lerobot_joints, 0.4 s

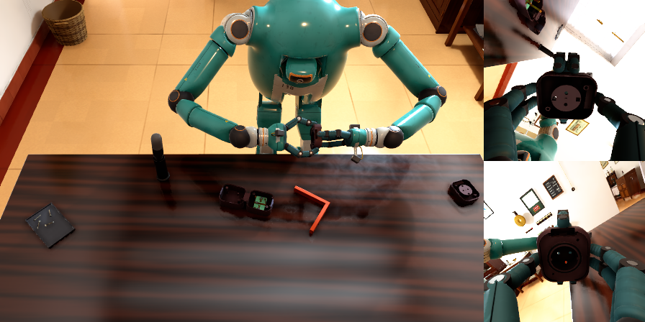R joints 53 50 -35 106 -44 41 -134, 454 12 976, -2 100 -1, 86 1 -50, 69, tips 0 -43 146, 12 43 147, -12 43 147. L joints 50 56 -33 108 -37 42 -49, 454 30 975, 1 -100 -1, 50 0 86, 81, tips 0 52 145, 12 -46 147, -12 -46 147. Torso joints 424. Base. Camera 1345 -216 1935, -64 0 -77, -1 100 1
{"right_j1.pos": 53.3, "right_j2.pos": 49.7, "right_j3.pos": -35.2, "right_j4.pos": 106.5, "right_j5.pos": -43.9, "right_j6.pos": 41.0, "right_j7.pos": -133.8, "right_grip.pos": 55, "right_thumb_x.pos": 0.0, "right_thumb_y.pos": -43.3, "right_thumb_z.pos": 145.7, "right_index_x.pos": 11.5, "right_index_y.pos": 43.3, "right_index_z.pos": 146.7, "right_middle_x.pos": -11.5, "right_middle_y.pos": 43.2, "right_middle_z.pos": 146.7, "left_j1.pos": 49.8, "left_j2.pos": 56.0, "left_j3.pos": -33.0, "left_j4.pos": 107.6, "left_j5.pos": -37.1, "left_j6.pos": 42.5, "left_j7.pos": -48.9, "left_grip.pos": 64, "left_thumb_x.pos": 0.0, "left_thumb_y.pos": 51.8, "left_thumb_z.pos": 145.4, "left_index_x.pos": 11.5, "left_index_y.pos": -46.4, "left_index_z.pos": 146.6, "left_middle_x.pos": -11.5, "left_middle_y.pos": -46.1, "left_middle_z.pos": 146.6, "t1.pos": 423.8, "forward.pos": 0.0, "left.pos": 0.0, "turn_left.pos": 0.0}

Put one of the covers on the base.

{"right_j1.pos": 53.3, "right_j2.pos": 49.7, "right_j3.pos": -35.2, "right_j4.pos": 106.5, "right_j5.pos": -43.9, "right_j6.pos": 41.0, "right_j7.pos": -133.8, "right_grip.pos": 43, "right_thumb_x.pos": 0.0, "right_thumb_y.pos": -35.8, "right_thumb_z.pos": 145.4, "right_index_x.pos": 11.5, "right_index_y.pos": 37.2, "right_index_z.pos": 146.5, "right_middle_x.pos": -11.5, "right_middle_y.pos": 37.2, "right_middle_z.pos": 146.5, "left_j1.pos": 49.9, "left_j2.pos": 56.0, "left_j3.pos": -33.0, "left_j4.pos": 107.7, "left_j5.pos": -37.1, "left_j6.pos": 42.5, "left_j7.pos": -48.9, "left_grip.pos": 77, "left_thumb_x.pos": 0.0, "left_thumb_y.pos": 61.0, "left_thumb_z.pos": 145.5, "left_index_x.pos": 11.5, "left_index_y.pos": -56.4, "left_index_z.pos": 146.9, "left_middle_x.pos": -11.5, "left_middle_y.pos": -57.1, "left_middle_z.pos": 146.9, "t1.pos": 423.8, "forward.pos": 0.1, "left.pos": -0.1, "turn_left.pos": 0.0}
